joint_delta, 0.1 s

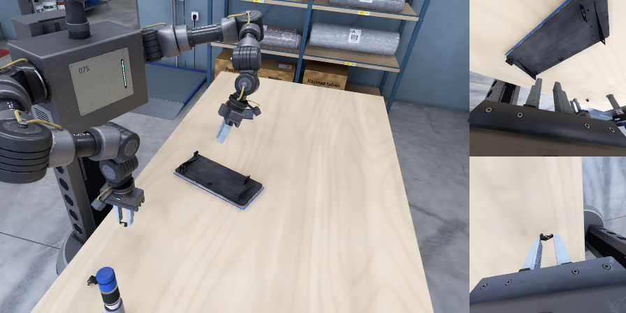R joints 99 26 -116 126 -69 -2 77, 393 -194 815, -7 -2 -100, -94 -34 7, 24. L joints 108 42 -108 112 -61 29 27, 455 197 934, -21 -38 -90, 68 -72 14, 23. Torso joints 665. Base. Camera 1024 -612 1575, -43 69 -59, 82 56 6

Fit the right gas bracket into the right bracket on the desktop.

R520509517519502507476476 L434471518373575617348500 B500500500
